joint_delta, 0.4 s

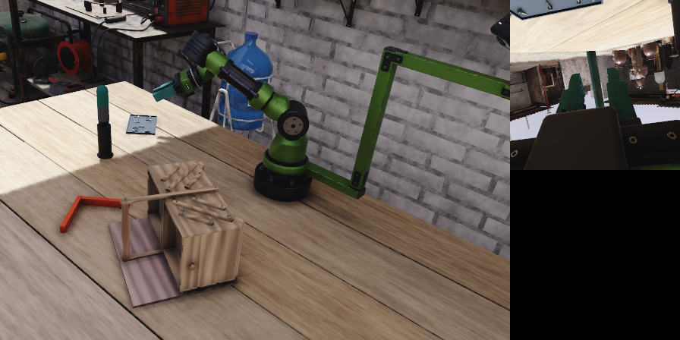R joints 52 59 -72 113 81 116 18, 47 -504 135, 66 -58 -48, 66 75 0, 29. Camera 1016 626 708, -71 -51 -49, -63 77 12

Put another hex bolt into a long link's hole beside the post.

R518522517478501515482500
